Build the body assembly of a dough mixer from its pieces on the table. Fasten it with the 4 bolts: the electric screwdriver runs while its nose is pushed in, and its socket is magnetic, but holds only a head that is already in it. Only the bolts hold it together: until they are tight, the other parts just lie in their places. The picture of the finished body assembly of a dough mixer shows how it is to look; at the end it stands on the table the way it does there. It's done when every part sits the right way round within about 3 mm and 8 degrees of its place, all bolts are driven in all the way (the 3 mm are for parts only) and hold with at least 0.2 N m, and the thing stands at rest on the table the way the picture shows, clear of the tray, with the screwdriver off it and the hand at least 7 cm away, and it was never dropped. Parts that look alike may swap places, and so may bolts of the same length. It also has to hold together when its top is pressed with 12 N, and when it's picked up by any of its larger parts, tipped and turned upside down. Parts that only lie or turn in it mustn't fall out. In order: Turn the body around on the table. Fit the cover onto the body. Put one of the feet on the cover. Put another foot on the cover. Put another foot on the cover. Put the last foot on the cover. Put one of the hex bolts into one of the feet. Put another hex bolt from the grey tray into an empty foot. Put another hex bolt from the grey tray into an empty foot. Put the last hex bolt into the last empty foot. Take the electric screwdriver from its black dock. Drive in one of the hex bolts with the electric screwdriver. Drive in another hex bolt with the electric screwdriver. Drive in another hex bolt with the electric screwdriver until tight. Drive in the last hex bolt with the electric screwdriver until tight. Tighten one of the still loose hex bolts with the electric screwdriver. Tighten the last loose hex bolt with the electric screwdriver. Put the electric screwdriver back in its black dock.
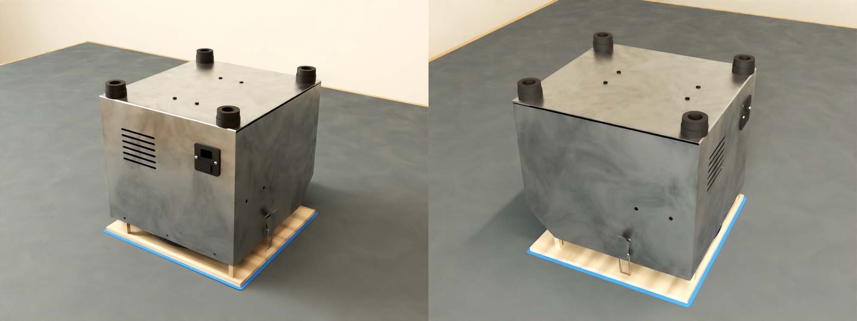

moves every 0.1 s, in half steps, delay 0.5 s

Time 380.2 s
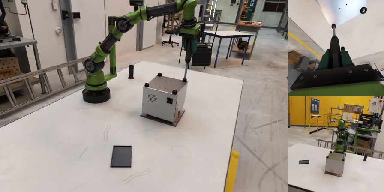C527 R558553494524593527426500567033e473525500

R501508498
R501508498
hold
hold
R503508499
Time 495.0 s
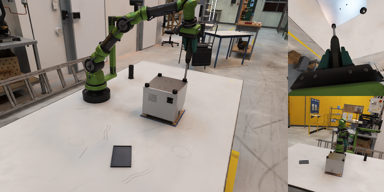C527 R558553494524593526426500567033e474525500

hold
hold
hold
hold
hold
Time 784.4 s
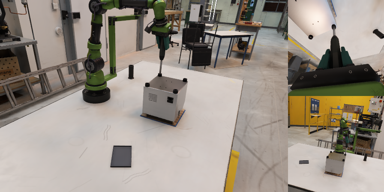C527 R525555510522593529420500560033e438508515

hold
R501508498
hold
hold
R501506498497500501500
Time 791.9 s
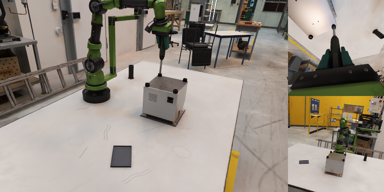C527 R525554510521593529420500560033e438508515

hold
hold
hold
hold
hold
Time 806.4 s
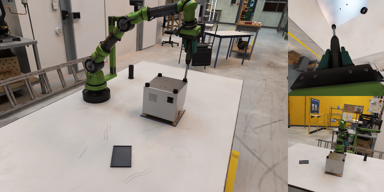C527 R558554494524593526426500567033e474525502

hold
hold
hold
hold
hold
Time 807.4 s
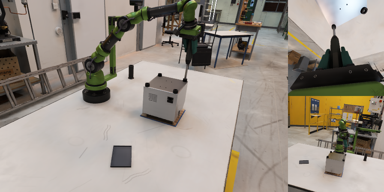C527 R558554494524593526426500567033e474525502

hold
hold
hold
hold
hold
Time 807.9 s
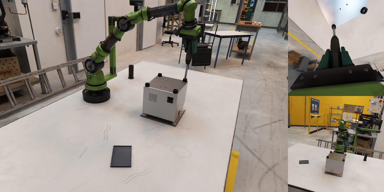C527 R558554494524593526426500567033e474525502

hold
hold
hold
hold
hold
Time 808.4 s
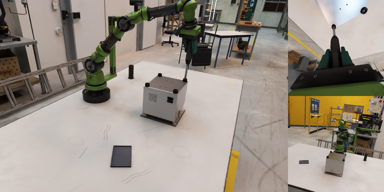C527 R558554494524593526426500567033e474525502

hold
hold
hold
hold
hold
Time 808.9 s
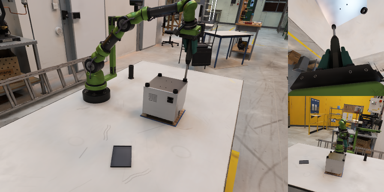C527 R558554494524593526426500567033e474525502

hold
hold
hold
hold
hold
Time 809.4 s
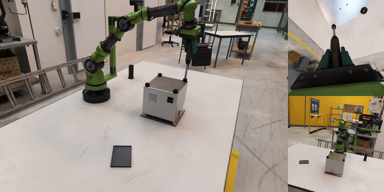C527 R558554494524593526426500567033e474525502

hold
hold
hold
hold
R500500500
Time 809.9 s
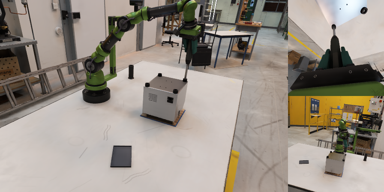C527 R558554494524593526426500567033e474525502

R500494500
R500484500
R497468503
R490460509500496500500
R475468520500486500500
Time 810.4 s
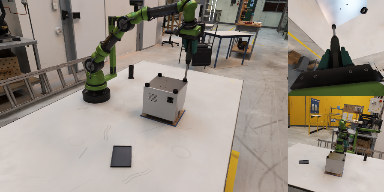C527 R558554494524593526426500567033e474525502

R457482535497478501500e454462512
R437500551497472501500
R426516559497466501500
R421524566499464504500
R422522569499464504500
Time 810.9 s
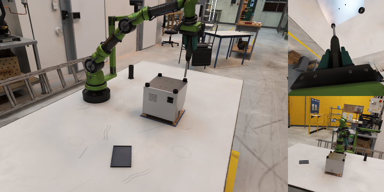C527 R557548496523594527424500565033e475526502

R424520569499466502500
R426518570502466501500
R427516573502466501500
R429514573501466503500
R428512575501466503500
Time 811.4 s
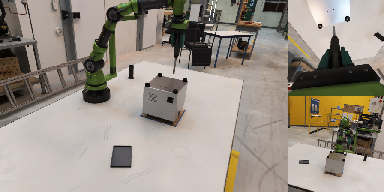C527 R539551510513594530409500541033e455513510

R431510574504468501500
R432508577504470500500
R434506577504470500500
R437502581504470500500
R439500581506470500500
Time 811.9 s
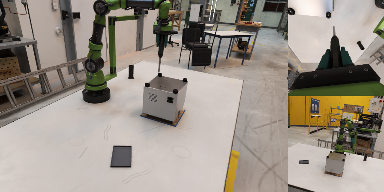C527 R519556530503594533401499510033e439508517

R440500584506470500500
R442500585506472500500
R445498588506472500500
R447498587506472500500
R449498588507474498500
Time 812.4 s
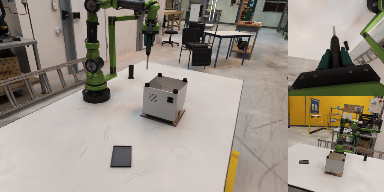C527 R501559551493593536402500482033e427507521

R451502588509476499500
R455508588509476499500
R462514586507476498500
R470522577507478498500
R479530565506482500500
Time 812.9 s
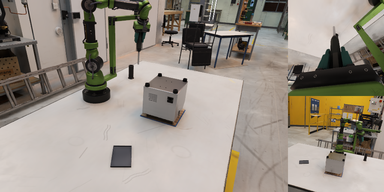C527 R487559572484591538409501459033e424507521

R488532549506486500500
R493530534504490500500
R495522519504492500500
R498514510
hold
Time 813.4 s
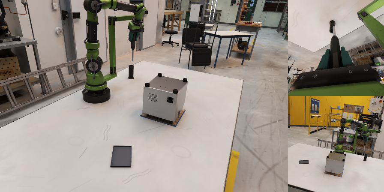C527 R476562595477589540420506440033e430507523

hold
hold
hold
hold
hold
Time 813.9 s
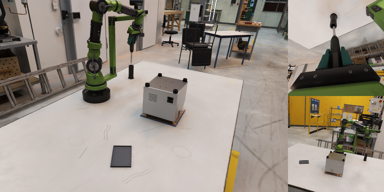C527 R474570603473587541426508433033e437508524

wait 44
R499502502
R499506504498500499500
R500514506
R498526510494500498500
R497540514492500499500
R498548516492500499500
R498554516492500499500
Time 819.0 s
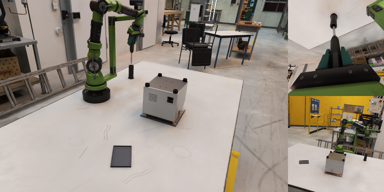C527 R474570604473588540426508433033e437508524

R497558514492500499500
R498558510492500499500
R499552508494500500500
R498544506496500500500
R499534504496500499500
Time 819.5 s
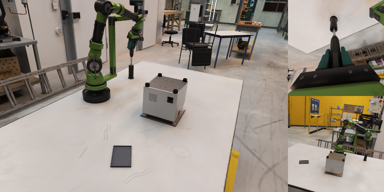C527 R473580607474590535426505433033e442509526

R499526502
R501518503498500499500
R502514501
R500510500
R500506500
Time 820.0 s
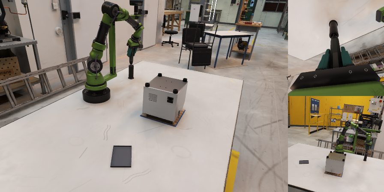C527 R473595610474592529426501432033e451512531

hold
hold
R499500497
hold
R499502497497500501521
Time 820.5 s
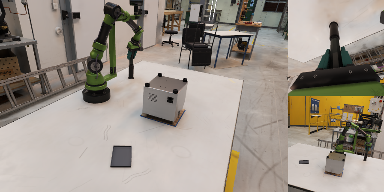C527 R473599610475592529426501432033e453513532

hold
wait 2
R500500500500500500500
R500500500
hold
hold
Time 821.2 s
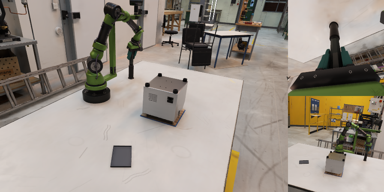C527 R473599610475593528426501432036e453513533

R500498500
R503492499
R506482496
R508468490
R511458487
R512452485500502500500
R513450484500506500500
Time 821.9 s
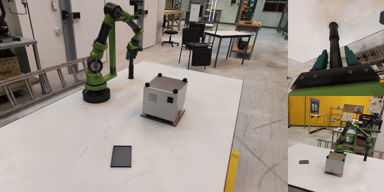C527 R473599610475593528426500432054e453513532

R508452484500514500500
R506458485499522502500
R504462484499528502500
R502466484500528500500
R501476487498522499500
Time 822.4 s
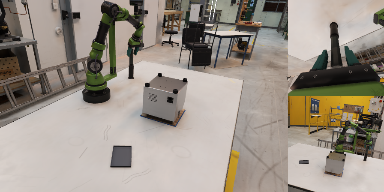C527 R475590607475593528426501433054e449511530

R500486494498514499500
R501494498
hold
hold
hold
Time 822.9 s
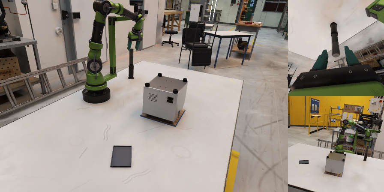C527 R477578603482593533413501451054e438508525

hold
hold
hold
hold
hold
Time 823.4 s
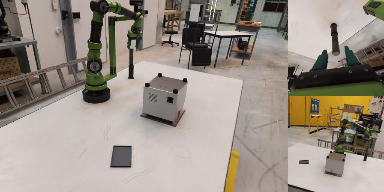C527 R477577602483593533411500454054e437508525

hold
hold
hold
hold
hold
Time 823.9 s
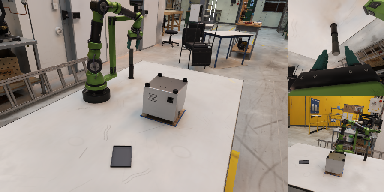C527 R477577602483593533411500454054e437508525

done
